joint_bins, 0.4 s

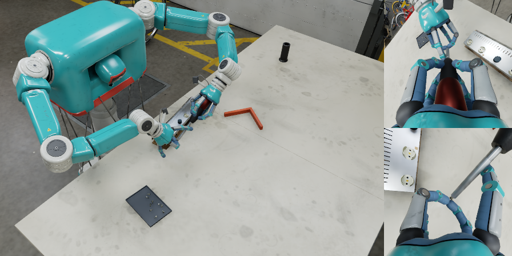R joints 63 38 -68 106 -119 53 -76, 458 -3 80, 24 56 -79, 92 -40 0, 0, tips 0 -6 109, 76 0 122, 0 6 109, -76 0 122. L joints 70 53 -67 90 -53 58 -144, 478 93 167, -15 -75 -64, -99 7 15, 22, tips 0 19 121, 18 0 120, 0 -17 120, -18 0 121. Torso joints 399. Base. Camera 1098 -713 1091, -45 56 -70, 78 63 0

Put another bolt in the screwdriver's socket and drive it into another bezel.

129 129 129 129 129 129 129 0 128 128 128 128 128 128 128 128 128 128 128 128 133 129 121 130 132 123 127 15 128 128 128 128 128 128 128 128 128 128 128 128 125 128 128 128
